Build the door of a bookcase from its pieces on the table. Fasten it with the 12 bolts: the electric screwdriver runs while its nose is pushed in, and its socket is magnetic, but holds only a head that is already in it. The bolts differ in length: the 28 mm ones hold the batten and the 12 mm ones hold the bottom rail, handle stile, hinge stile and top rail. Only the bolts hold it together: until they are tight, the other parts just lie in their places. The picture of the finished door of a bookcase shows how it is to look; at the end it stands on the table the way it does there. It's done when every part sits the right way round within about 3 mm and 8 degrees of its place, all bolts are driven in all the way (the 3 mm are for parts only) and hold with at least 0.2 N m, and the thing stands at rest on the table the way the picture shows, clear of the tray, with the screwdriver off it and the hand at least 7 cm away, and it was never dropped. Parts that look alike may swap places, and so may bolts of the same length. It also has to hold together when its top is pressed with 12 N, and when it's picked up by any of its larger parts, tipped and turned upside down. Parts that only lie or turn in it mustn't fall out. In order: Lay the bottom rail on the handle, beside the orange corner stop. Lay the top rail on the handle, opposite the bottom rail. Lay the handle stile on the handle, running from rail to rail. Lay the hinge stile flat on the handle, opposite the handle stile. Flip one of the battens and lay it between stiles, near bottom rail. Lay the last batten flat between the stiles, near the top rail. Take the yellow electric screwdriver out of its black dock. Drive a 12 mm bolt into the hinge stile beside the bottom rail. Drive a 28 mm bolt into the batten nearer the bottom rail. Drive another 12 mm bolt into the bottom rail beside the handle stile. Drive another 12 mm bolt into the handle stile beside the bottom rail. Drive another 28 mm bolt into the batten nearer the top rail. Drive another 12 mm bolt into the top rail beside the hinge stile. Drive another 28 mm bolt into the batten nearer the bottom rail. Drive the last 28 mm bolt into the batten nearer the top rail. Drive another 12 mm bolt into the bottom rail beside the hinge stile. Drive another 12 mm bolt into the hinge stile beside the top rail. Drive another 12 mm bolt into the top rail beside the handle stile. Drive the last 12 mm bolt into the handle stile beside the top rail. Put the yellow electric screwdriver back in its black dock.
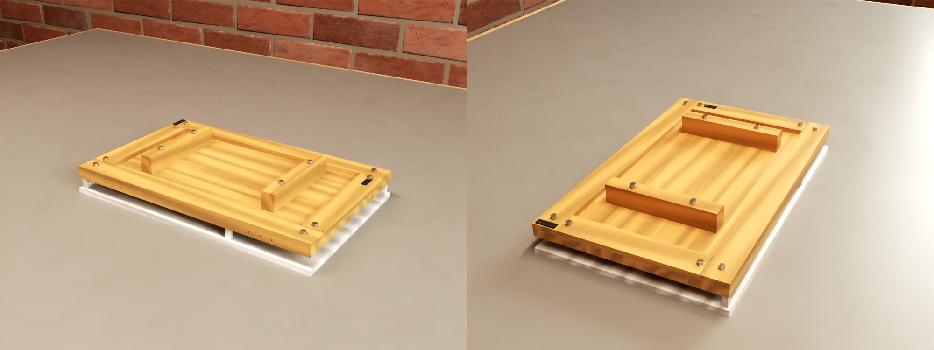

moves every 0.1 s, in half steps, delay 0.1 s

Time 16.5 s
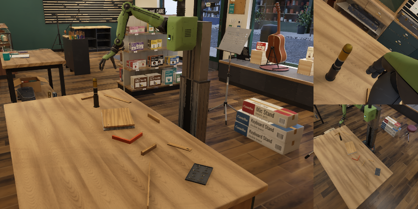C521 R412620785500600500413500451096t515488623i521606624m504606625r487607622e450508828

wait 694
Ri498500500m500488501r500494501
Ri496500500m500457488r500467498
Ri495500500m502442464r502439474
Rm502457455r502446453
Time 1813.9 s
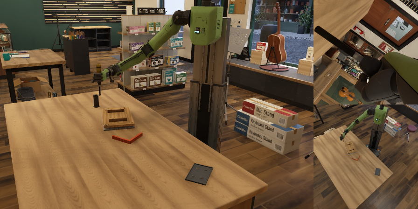C521 R394618698404503474526503404000t535565602i520539566m505538566r490536559e491580762

hold
Rm500508495 B500500501
R505496496i500508491r499508495 B500500506
R510494483500498500500 B500500515
R518494465 B500500526
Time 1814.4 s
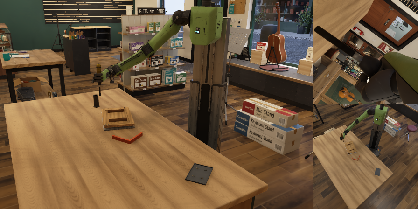C521 R394618695404503473528503404000t535565602i520539566m505538566r490536560e491580762

R527494450498498501500 B500500535
R530492447498496501500 B500500543
R531492450498496501500 B500500552
R532492457498498501500i501508491m500508494 B500500559
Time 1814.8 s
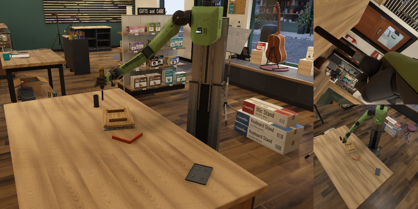C521 R406617665408501461539503408000t535565602i520539566m505538566r490536560e492583750

R533494460497498499500r499508494 B500500566
R531494466497498499500 B500500571
R529496471497498499500 B500500577
R527496476498498501500 B500500581
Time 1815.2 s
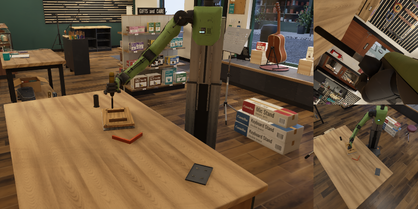C521 R430616622418500443557501418000t535565602i520539566m505538566r490536560e494586728

R525496481 B500500583
R519496488 B500500584
R515498494 B500500585
R510498498499498498500 B500500585
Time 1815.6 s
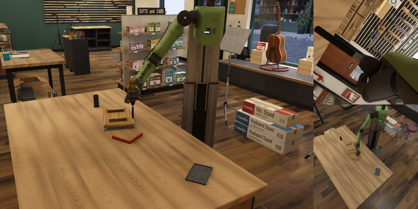C521 R466616583434498425575500434000t535565602i520539566m505538566r490536560e501588703

B500500582
R496498506r500508493 B500500579
R489498509502500499500 B500500575
R480498510 B500500570
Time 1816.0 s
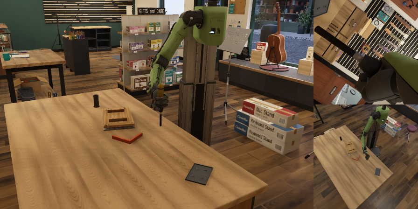C521 R506616558454498411589500454000t535565602i520539566m505538566r490536559e512588681

R474498511504500500500 B500500564
R467498509r499508494 B500500557
R460498508 B500500549
R456500507504500500500 B500500541
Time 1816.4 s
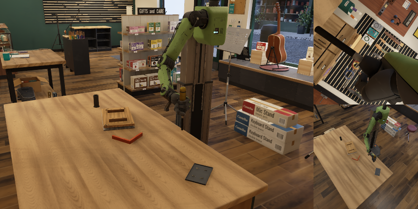C521 R533616545470499404596501470000t535565602i520539566m505538566r491536559e520586667

R451502507 B500500532
R447502507504502500500 B500500522
R441504505504502500500 B500500512
R440502505504502500500 B503500504
